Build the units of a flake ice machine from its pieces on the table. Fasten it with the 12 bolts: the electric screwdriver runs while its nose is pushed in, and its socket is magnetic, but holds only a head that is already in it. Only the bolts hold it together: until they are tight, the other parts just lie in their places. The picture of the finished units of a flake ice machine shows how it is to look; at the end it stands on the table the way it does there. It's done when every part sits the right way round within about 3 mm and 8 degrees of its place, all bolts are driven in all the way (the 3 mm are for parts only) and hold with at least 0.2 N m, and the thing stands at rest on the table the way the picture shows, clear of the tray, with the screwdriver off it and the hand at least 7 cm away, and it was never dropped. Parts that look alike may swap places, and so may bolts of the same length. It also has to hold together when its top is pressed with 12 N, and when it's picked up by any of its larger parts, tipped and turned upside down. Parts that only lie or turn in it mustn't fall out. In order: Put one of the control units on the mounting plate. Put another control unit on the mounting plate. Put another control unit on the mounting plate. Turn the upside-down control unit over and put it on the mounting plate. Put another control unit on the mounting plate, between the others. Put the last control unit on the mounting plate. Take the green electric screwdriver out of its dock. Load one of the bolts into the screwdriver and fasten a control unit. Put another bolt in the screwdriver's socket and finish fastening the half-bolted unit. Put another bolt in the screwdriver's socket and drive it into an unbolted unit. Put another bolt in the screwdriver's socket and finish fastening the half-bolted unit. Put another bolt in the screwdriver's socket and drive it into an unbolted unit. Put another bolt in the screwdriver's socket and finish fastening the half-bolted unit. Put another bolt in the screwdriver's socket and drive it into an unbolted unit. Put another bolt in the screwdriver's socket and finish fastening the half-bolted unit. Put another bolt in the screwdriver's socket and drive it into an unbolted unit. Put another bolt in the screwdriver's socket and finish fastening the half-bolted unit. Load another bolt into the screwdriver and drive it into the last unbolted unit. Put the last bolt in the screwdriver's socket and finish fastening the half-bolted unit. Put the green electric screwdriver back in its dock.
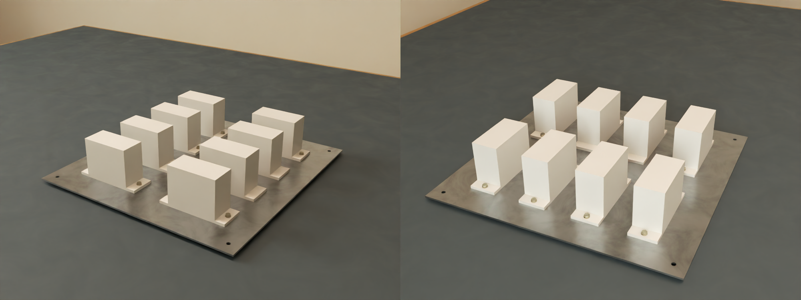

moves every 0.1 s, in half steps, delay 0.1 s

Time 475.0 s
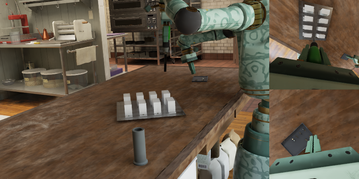C515 R584610732523594474428498430002e643544734 L531538597493598520507481598034e543515520

R459492448485534489500 L549484596516512503500
R459492448485532489500 L549498596516512503500
R459492446484534491500 L547510596516512503500
R459490444484534493500 L541520596518510501500
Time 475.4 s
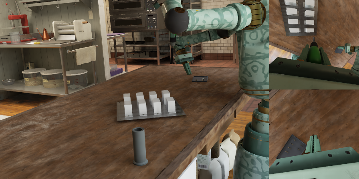C515 R575608721523588459413499450002e633544729 L542536617492595530516471594034e536515535

R459490444482534495500 L537524596518510501500
R459490446482534495500 L535532596518512503500
R459492448482534495500 L533538597516512503500
R459492448482534497500 L530546593516512501500e504572574
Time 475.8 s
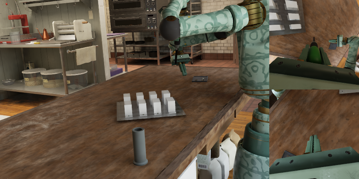C515 R566606709514581443403498474002e627545725 L549543638494591542524461589033e532523551

R461492448482532497500 L526552585518512501500
R466494450484528499500 L522560579518512501500
R472496455486524501500 L520568575516512501500
R482500467490516500500 L513564567514510501500
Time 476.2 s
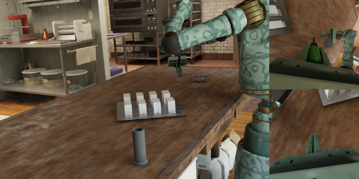C515 R558605697500572431400499498002e626548721 L554557658498585553532450580034e536543568

R489500477494510500500 L511556558514508501500
L506546544
R500498494 L503534528506502500500
L501518514
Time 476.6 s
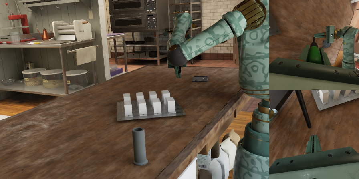C515 R556605694497570429400499503002e626549721 L556566668500581558535445576034e540553572

R502500500
hold
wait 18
L500500502
L498504504
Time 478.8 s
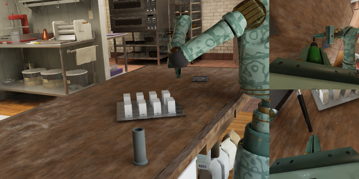C515 R556605694497570429400499503002e626549721 L556568669500581559536445575034e542555573

L496506504
L496506502e504510504
L498504502
R500498500 L500504502
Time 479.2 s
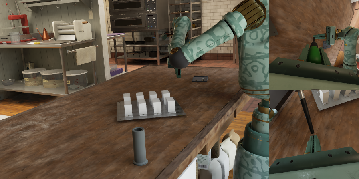C515 R556605694497570429400499503002e627550721 L555570670500581559536445575034e542557573

R500496500 L502502502
L502502502
hold
L500502502
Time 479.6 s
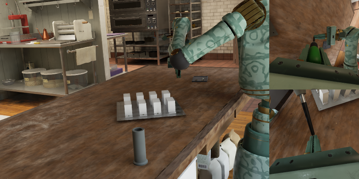C515 R556605694497570429400499503002e626549721 L555571670500581559536445575034e543557574

hold
L502496498
L502496498
hold
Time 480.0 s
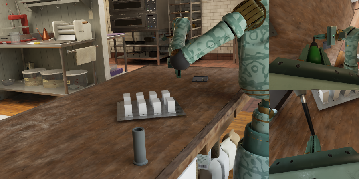C515 R556605694497570429400499503002e626549721 L555571670500581559536445575034e543557574

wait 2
R502498500
hold
L500502500498500500500
L502506504
L502508504
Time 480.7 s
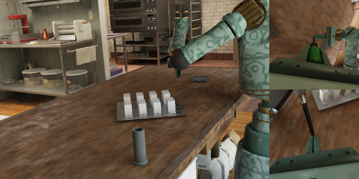C515 R556605694497570429400499503002e627549721 L555571671501581559536445575034e543557574

L500510504
hold
L500506502498500502500
hold
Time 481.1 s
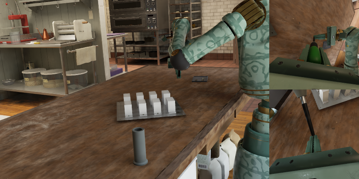C515 R556606694497571429400499503002e627550721 L555572671501581559536445575034e543558574

L502506502
L500502500
L500498498
L500496498
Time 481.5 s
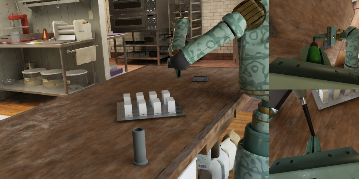C515 R556605694497571429400499503002e627549721 L555572671501581559536445575034e543557574

L502498498
L502498498
R500496498
hold
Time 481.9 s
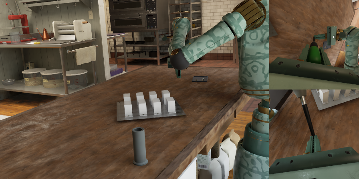C515 R556605694497570429400499503002e626549721 L555572671500581559536445575034e543557574

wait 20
R502498498500500500514
R502498498500500500512 L502498500
hold
hold
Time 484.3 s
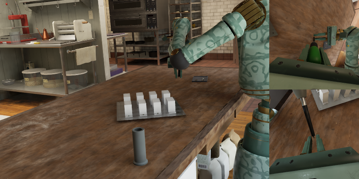C515 R556605694497570429400498503014e627549721 L555572671500581558536446576034e543557574

L500496498
L500494498502500500500
hold
L502494496
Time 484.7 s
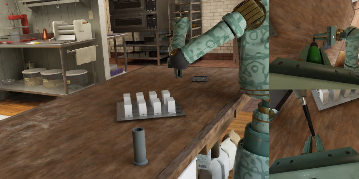C515 R556605694497570429400499503014e627549721 L555571671500581559536445575034e543557574

R500492510 L502484490
R501476526 L501466476
R510470542504494500500 L492452456496496500500
R528478551510484500500 L475444435488490499500
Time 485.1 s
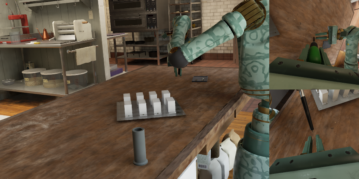C515 R556602697497570429400499502014e626548722 L555567667500581559536445576034e541555573

R541488552514476501500 L458448418480486499500
R543494554518470503500 L448458410474480497500
R542498550520468503496 L442470407470478495500
R542500548520468503500 L435478403470478495500e485438445
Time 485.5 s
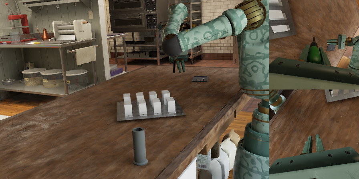C515 R564600709508578438401498484014e628544725 L545558650495589545526458587033e534541563

R542504546520468503500 L433488403470478495500
R540504544518468505506 L433500403470478493500
R540506544518466507500 L431512403470478493500
R540508546518468509500 L434524407470480493500
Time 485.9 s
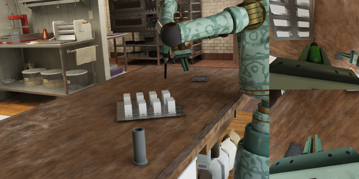C515 R573601719518586453408498461010e631542729 L531557630494597523510478597034e532529551

R538510548518468509500 L436534413472480491500
R538514550516468509500 L442542419474482491500
R538516548517468511500 L455552428480486493500
R540512546515468513500 L467560443
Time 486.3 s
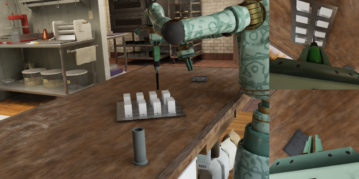C515 R581604731521594472422498437010e641542734 L517566611499600502495498600034e534527541

R542512546515468513500 L480560461496498500500
R538514544515468513500 L493550476
R536514542513468515500 L499532488
R536514540511468516500 L500512494
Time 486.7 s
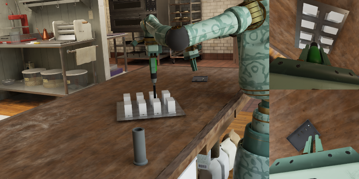C515 R588606740517597485437499422010e650543737 L515577605499600500494500600034e536532537

R538516538511468516500
R536520538511468518500
R532522537509472518500
R525524531507474514500
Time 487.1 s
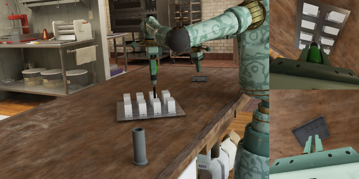C515 R596611749505600496460499409010e665545739 L514578604499600500494500600034e537533537

R519526523504480510500
R511528514502488508500
R506522508
hold
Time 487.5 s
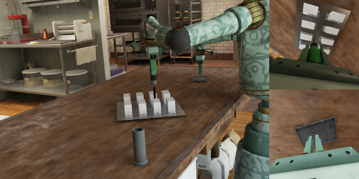C515 R599616752500600498469498405010e670547739 L514578604499600500494500600034e537533537

hold
hold
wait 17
L504500496
L504502494
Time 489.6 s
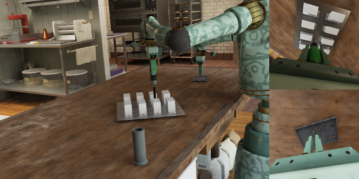C515 R599617752500600498469499405010e670547739 L514578604499600500494500600034e537533537

L504504492
L502504494
L502504498
hold
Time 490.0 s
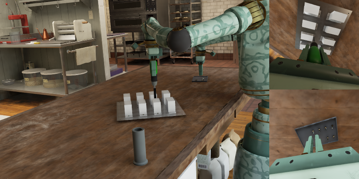C515 R599617752500600498469499405010e670547739 L515579603498600500494500600034e538533535

L500498500
L500498500
hold
L502500498
L502500498
